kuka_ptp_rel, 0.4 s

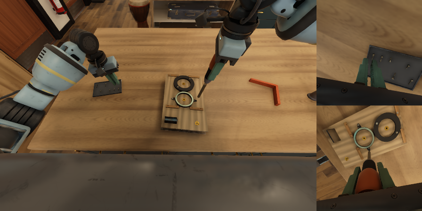R joints 132 41 -86 106 -79 97 -9, 491 -177 212, 1 2 -100, 97 -26 0, 37. L joints 88 33 -47 84 67 -101 48, 587 220 53, 1 -19 -98, -18 96 -19, 8. Torso joints 348. Base. Camera 201 1 473, 51 1 -86, 1 -100 0

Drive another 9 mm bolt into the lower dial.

R: PTP_REL {A1 1.03, A2 0.68, A3 -2.12, A4 0.65, A5 0.34, A6 -1.59, A7 -0.31}
R: GRIP(0.3)
L: PTP_REL {A1 -0.91, A2 0.37, A3 -2.01, A4 -0.22, A5 -1.92, A6 2.23, A7 -1.67}
L: GRIP(8.9)
